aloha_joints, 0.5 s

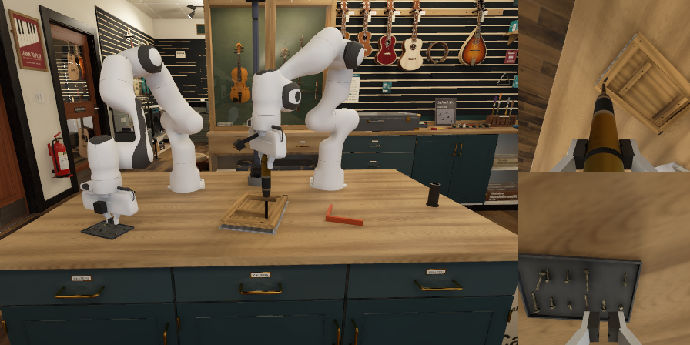R joints -42 27 22 135 -27 22 -157, 540 -503 46, 0 0 -100, 34 94 0, 8. L joints -4 18 41 113 -15 54 -22, 555 23 244, 0 0 -100, -92 -40 0, 31. Camera 1476 -18 463, -97 2 -26, 2 100 -1
[-0.072, 0.315, 0.712, 1.981, -0.255, 0.936, -0.388, 0.38, -0.740, 0.473, 0.387, 2.348, -0.476, 0.392, -2.747, 0.10]

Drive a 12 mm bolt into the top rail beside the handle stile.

[-0.067, 0.323, 0.707, 1.985, -0.263, 0.924, -0.382, 0.00, -0.741, 0.473, 0.387, 2.348, -0.475, 0.392, -2.748, 0.11]
